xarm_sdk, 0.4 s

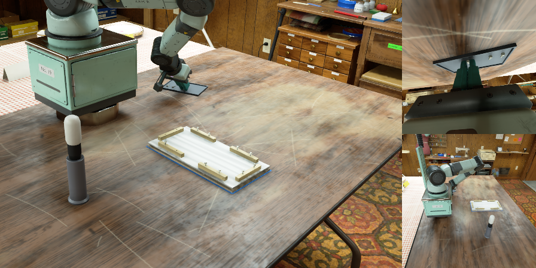R 81 362 22, -16 65 -74, -97 -23 0, 6. Camera 1155 -823 655, -57 68 -46, 75 66 5
arm.set_servo_cartesian([80.6, 361.6, 21.8, 179.9, 42.2, -76.5])
arm.set_gripper_position(54)

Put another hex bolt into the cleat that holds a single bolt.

arm.set_servo_cartesian([85.0, 359.5, 60.9, 177.7, 40.8, -77.7])
arm.set_gripper_position(0)
